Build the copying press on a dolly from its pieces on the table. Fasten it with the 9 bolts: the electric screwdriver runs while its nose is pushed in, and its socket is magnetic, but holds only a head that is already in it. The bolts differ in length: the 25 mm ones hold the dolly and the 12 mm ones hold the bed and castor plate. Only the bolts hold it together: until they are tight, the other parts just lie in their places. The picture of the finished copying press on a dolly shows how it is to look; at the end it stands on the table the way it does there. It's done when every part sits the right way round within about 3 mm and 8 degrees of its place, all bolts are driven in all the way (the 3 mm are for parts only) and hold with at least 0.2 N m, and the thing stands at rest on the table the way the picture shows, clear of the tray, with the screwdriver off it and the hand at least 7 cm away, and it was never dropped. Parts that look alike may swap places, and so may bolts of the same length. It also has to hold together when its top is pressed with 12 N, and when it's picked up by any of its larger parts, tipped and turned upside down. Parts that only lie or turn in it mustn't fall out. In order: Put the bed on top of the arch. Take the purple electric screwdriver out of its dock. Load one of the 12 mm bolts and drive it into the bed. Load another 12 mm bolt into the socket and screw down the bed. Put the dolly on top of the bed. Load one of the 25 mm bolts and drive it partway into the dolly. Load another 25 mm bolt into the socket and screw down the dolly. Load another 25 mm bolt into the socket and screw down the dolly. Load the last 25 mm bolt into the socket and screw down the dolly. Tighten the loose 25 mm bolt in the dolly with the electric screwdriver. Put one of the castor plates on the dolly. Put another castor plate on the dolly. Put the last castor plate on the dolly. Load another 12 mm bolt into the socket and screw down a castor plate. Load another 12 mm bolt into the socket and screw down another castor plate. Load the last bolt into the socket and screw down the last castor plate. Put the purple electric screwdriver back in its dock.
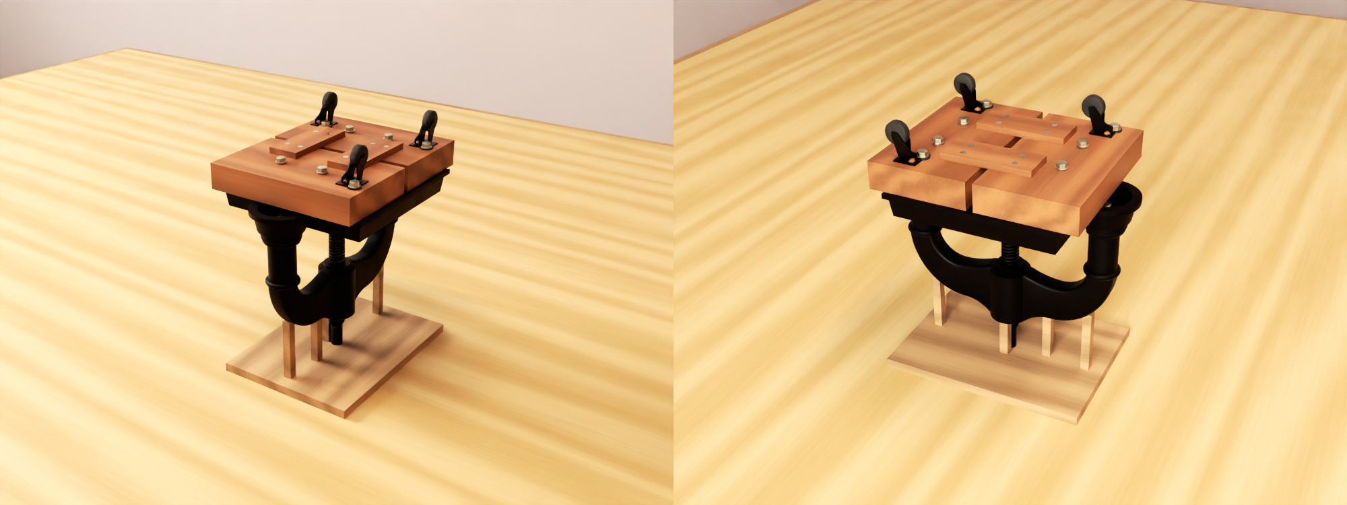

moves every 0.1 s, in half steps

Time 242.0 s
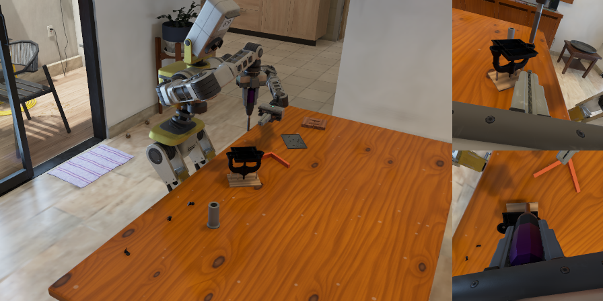C529 R537675669500600500594500535032e493636611 L550707690448517416415500552002e567690808

R558472587502460499500
R553474583500462497500
R547480576500466497500e550478570
R538490559500474500500e528472560
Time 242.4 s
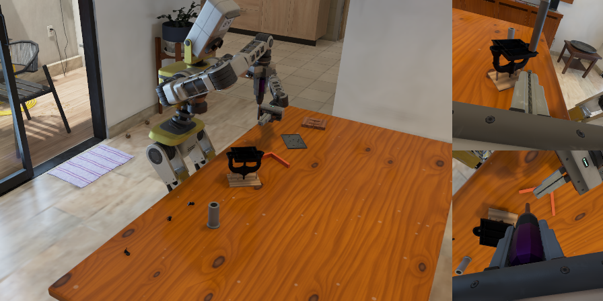C529 R548670686500600500581500558032e507632626 L551707690448517416415500552002e567690808

R529500541500480500500
R518506522502488499500
R509510508
hold
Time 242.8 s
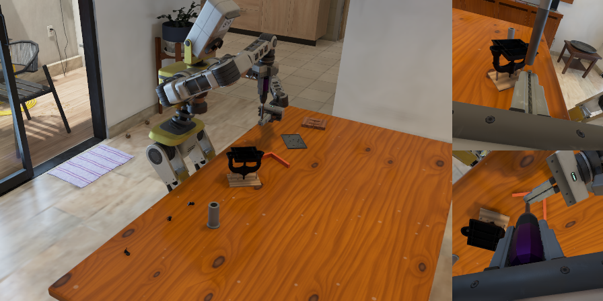C529 R552672690500600501577499564032e511631632 L551707690448517416415500552002e567690808

R500502500
hold
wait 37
R498500501
R494506502
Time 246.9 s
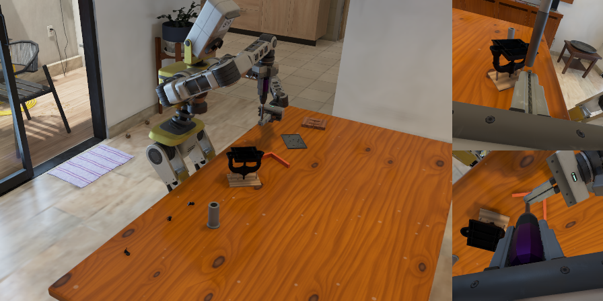C529 R552672691500600501577499564032e511631632 L551707690448517416415500552002e567690808

R491510502
R496508501
R498506501
R500504500
